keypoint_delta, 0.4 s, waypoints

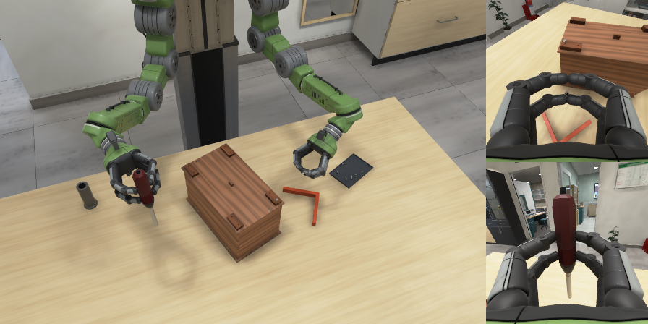R -226 772 570, 57 -1 -82, -82 5 -57, 23, tips 19 -21 145, 18 18 144, -18 19 144, -18 -20 144. L 190 1025 824, -60 50 -63, -72 -1 69, 0, tips 18 8 129, 18 -6 129, -18 -7 129, -18 7 129. Base. Camera 1988, 0 76 65, 100 0 0

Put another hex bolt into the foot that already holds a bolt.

R500499500488501492512500509t500521491i499471485m499470485r499531485 L430506461490437476491437477t500499500i500501500m500501498r500498499
